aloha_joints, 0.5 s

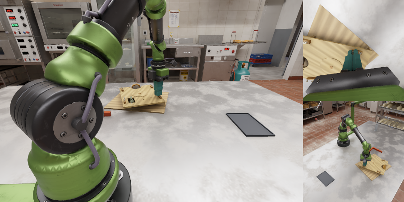R joints 36 43 24 84 -38 66 -152, 463 -172 58, 0 0 -100, -79 -61 0, 5. Camera -174 -122 314, 90 -2 -43, -3 -100 -1
[0.636, 0.753, 0.423, 1.474, -0.662, 1.154, -2.661, 0.05]

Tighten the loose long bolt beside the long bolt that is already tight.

[0.549, 0.738, 0.297, 1.461, -0.551, 1.138, -2.098, 0.07]
